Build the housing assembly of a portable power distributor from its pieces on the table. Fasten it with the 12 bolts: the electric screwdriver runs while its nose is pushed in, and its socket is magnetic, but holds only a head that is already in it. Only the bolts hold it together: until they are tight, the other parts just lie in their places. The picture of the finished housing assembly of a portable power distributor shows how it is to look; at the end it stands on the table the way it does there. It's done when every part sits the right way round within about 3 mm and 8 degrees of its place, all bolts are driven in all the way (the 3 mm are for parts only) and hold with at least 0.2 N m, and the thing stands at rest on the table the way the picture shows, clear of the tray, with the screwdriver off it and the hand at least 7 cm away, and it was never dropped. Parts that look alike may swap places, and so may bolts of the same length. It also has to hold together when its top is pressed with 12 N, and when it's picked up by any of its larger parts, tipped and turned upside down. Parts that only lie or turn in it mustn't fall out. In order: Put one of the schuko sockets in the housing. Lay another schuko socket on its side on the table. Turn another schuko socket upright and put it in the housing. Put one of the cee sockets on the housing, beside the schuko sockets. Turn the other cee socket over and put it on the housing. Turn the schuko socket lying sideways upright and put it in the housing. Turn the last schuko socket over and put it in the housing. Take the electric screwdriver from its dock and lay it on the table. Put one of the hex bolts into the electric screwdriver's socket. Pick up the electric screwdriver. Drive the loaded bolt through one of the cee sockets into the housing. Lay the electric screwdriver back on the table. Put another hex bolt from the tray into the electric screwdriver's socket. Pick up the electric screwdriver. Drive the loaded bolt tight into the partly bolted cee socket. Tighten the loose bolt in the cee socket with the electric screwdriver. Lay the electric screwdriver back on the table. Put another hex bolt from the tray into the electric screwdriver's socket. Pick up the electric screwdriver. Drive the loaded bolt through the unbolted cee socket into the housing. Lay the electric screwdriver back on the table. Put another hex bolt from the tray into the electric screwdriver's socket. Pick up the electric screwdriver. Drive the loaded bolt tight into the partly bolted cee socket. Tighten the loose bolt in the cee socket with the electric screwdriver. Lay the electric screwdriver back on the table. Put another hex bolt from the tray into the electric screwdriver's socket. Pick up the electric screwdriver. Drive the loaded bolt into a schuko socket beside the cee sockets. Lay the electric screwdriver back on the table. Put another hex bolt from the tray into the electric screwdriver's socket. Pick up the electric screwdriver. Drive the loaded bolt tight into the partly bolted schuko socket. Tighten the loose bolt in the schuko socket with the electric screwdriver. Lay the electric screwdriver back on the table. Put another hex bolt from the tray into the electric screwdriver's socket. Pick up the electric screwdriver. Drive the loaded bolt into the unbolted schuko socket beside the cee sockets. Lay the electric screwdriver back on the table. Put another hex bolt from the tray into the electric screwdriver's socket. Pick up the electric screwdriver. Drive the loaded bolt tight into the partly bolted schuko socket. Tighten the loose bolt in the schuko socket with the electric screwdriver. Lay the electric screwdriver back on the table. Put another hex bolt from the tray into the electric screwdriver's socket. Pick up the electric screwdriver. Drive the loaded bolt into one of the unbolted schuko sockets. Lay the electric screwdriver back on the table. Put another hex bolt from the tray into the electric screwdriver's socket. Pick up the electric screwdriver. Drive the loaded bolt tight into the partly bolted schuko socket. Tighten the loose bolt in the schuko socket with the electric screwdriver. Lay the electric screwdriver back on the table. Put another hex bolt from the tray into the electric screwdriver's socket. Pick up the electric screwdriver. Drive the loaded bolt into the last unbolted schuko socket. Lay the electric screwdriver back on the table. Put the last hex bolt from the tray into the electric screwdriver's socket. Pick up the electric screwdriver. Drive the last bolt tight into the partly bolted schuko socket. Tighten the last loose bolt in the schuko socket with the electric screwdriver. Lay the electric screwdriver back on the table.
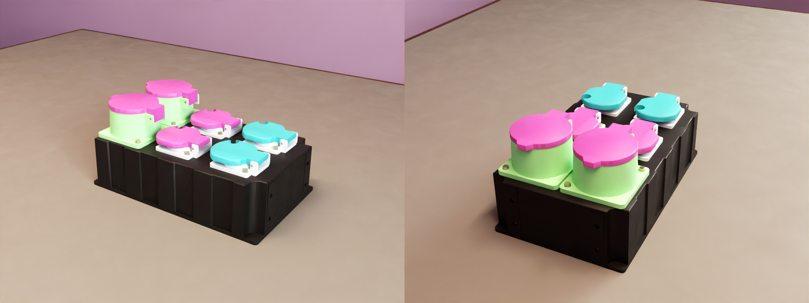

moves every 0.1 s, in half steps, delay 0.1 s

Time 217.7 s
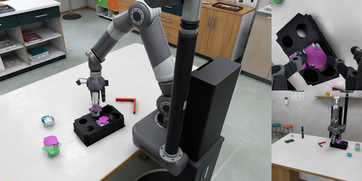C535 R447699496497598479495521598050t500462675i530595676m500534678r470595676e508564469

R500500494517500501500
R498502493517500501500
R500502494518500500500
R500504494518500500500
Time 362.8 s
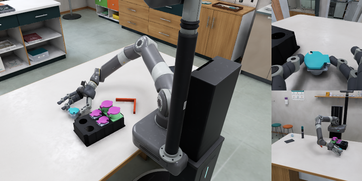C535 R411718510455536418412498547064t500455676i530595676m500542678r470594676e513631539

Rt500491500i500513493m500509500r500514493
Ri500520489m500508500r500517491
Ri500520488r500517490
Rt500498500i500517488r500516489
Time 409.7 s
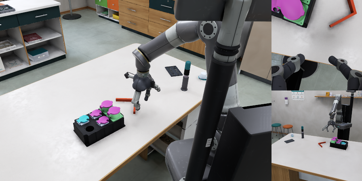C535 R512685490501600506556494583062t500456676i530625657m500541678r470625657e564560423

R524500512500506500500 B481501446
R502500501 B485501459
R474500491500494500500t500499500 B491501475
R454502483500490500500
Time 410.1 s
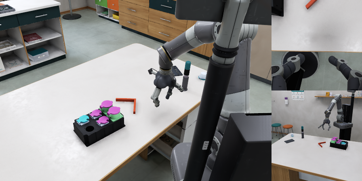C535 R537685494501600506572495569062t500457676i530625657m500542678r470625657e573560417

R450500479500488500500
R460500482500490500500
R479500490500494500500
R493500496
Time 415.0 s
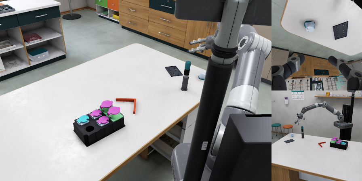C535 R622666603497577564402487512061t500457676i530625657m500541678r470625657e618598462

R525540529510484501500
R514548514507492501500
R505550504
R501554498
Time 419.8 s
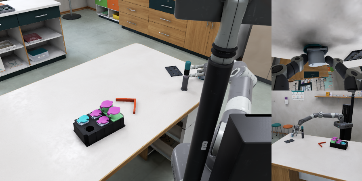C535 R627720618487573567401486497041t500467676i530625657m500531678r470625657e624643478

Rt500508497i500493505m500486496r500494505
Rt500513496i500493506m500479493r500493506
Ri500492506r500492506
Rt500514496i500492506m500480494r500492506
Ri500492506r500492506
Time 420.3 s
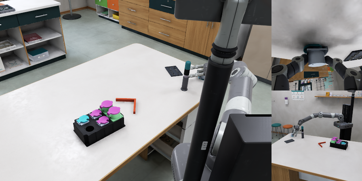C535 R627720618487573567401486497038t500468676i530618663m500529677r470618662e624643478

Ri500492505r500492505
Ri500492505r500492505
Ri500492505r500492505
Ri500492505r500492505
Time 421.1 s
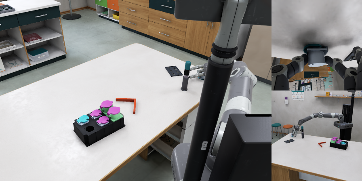C535 R627720618487573567401486497038t500468676i530598675m500529677r470598675e624643478

hold
hold
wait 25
R498492499
R497482497499500502500
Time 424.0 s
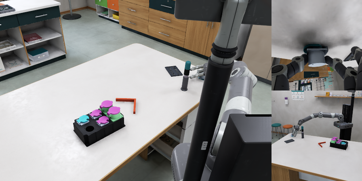C535 R627720618487573567401486497038t500468676i530595676m500529677r470595676e624643478

R498462496499502504500
R498444493498502506500
R496422489495502506500
R492406485494504508500
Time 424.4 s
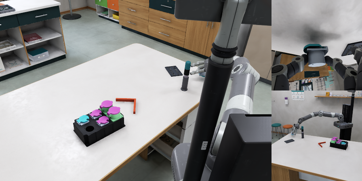C535 R627710617486573566402483498038t500468676i530595676m500529677r470595676e625637476

R489398485494506510500
R486400488494506510500
R483404486491506514500
R478404479489506517500
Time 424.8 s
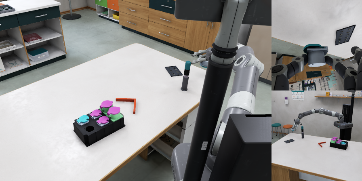C535 R624688614483575564403475504038t500468676i530595676m500529677r470595676e624624473

R476408469486510520500
R472414461485514524500
R465424452480516530500e504456477
R459434443476518535500
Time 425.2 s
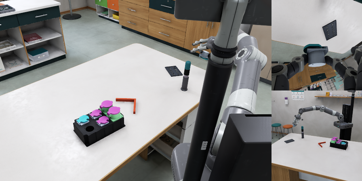C535 R618669607476578558409461516038t500468676i530595676m500529677r470595676e622613470

R456450434472522537500
R451462425471524538500
R447476419468526541500
R446488415467526543500
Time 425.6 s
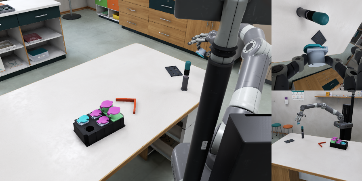C535 R608659592464580548428444540038t500468676i530595676m500529677r470595676e624602462

R443496416464528543500
R441498414463528542500
R444502414463528542500
R446510415463528542500
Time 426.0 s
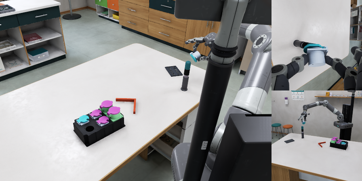C535 R595657573448577537458440568038t500468676i530595676m500529677r470595676e626591451

R446512415461528540500
R446510415459528539500
R447510417461528538500
R449514421461528538500
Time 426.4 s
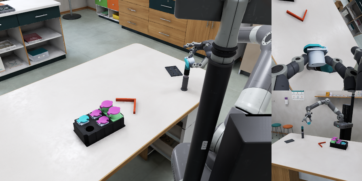C535 R583659555434569530493455589038t500468676i530595676m500529677r470595676e628583441

R451522430460526535500
R456528440464522530500
R466534453475518523500
R476540467483512517500
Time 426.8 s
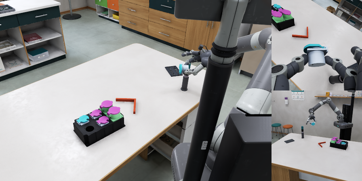C535 R573664540424560526519481596038t500468676i530595676m500529677r470595676e629579434

R488548480489506509500
R495556491
R498556499
R499556502
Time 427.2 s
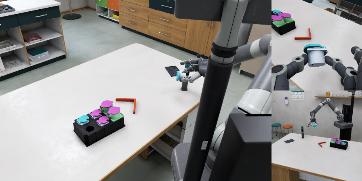C535 R570677537422556526524488596038t500468676i530595676m500529677r470595676e633583436

R499556502
R499556502
R500554500
R500554500
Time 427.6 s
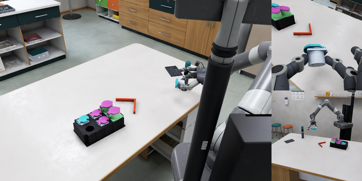C535 R570688537422556526523488597038t500468676i530595676m500529677r470595676e636589440

R500554500
R502554501
R502554501
R503554500
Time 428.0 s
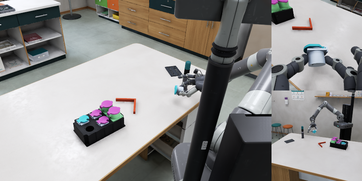C535 R570700537422556526523488597038t500468676i530595676m500529677r470595676e640596445

R503554500
R504554498
R503550497
R500542497
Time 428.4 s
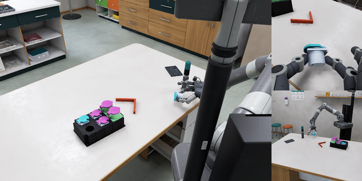C535 R571713537422556526523489597038t500468676i530595676m500529677r470595676e644606450

R498532499
R500522500
R500512500
hold
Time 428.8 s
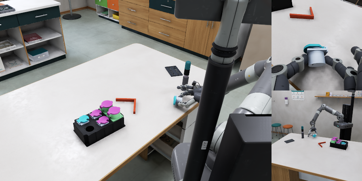C535 R571719537422556526524488597038t500468676i530595676m500529677r470595676e646610451

hold
hold
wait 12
R500502500499500502500
R499508502497498503500
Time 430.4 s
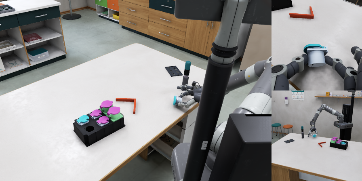C535 R570719537422557526524488596038t500468676i530595676m500529677r470595676e645610451

R500512503497496503500
R500512500
R500510500
R500506500
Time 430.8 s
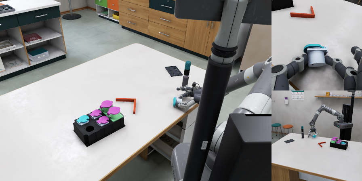C535 R570721537420556524522490597038t500468676i530595676m500529677r470595676e645613453

R500504500
hold
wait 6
Rt500509498m500487497
Rt500502499m500497499
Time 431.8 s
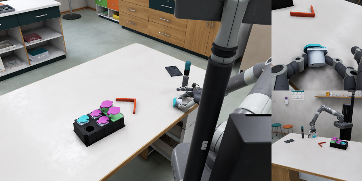C535 R570722537420556524522490597038t500468676i530595676m500529677r470595676e646614453

Rt500499500m500501500
Rt500497500m500502500
Rt500496500m500503500
Rt500495500i500504498m500505500r500504498
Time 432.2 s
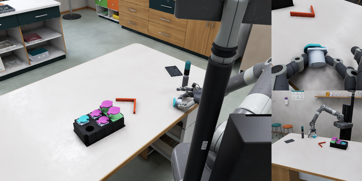C535 R570722537420556524522490597042t500466676i530595676m500531678r470595676e646614453

Rt500492500i500515492m500508500r500513493
Rt500494500i500520488r500520488
Ri500519488r500517489
Ri500515489m500502500r500516489
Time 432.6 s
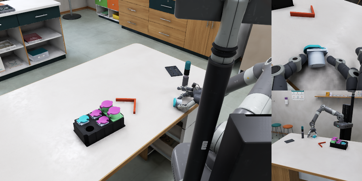C535 R570722537420556524522490597055t500460676i530608669m500538678r470606670e646614453

R504496498r500511491
R517486496i500506495r500507494
R526476493r500503497
R530474492
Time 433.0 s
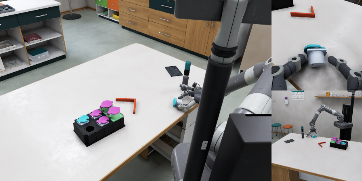C535 R572721537420556524522490597058t500458676i530622659m500540678r470620661e646613452

R525478492i500501499
R514488496r500505496
hold
Rr500503497
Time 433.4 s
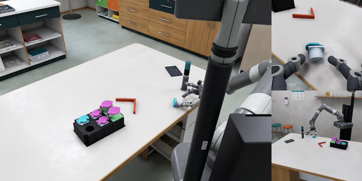C535 R577716535421556524522490597058t500458676i530624657m500540678r470622659e647609449

hold
hold
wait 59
R501494498
R501486498
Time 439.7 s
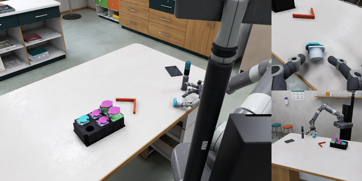C535 R577716535420556524522490597058t500458676i530624657m500540678r470625656e647609449

R498468499
R496452499
R496434502
R497420503
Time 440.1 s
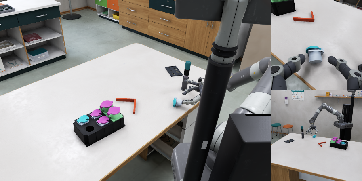C535 R577710535420556524522490597058t500458676i530624657m500540678r470625656e645604447

R500410506
R502408504
R504410501
R505410497
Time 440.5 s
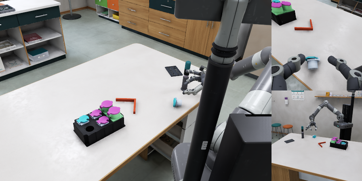C535 R577688536421556524522490597058t500458676i530624657m500540678r470625656e638589439

R501408498
R496408502
R494420500
R496434499
